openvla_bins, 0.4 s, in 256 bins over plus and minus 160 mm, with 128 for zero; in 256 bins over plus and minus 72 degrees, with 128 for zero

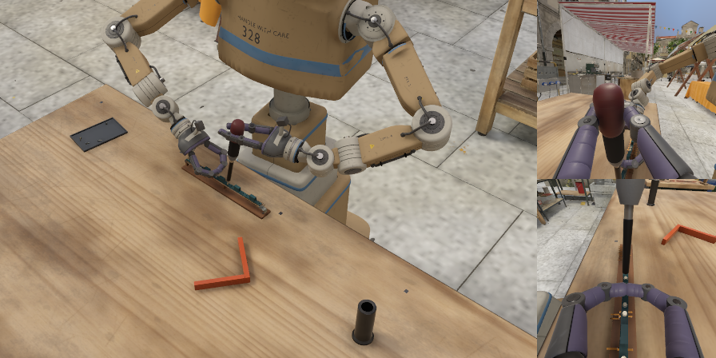R -130 -15 1696, 65 75 -10, -67 50 -55, 0, tips 0 -6 130, 0 4 130. L -84 -134 1556, -89 -39 23, 45 -66 60, 10, tips 0 -10 149, 0 -37 157. Base. Camera 1178, -1 -74 -67

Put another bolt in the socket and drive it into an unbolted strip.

128 128 128 128 128 128 0 128 128 128 128 128 128 102 108 141 114 139 116 0 128 126 126 128 129 127 128 128 128
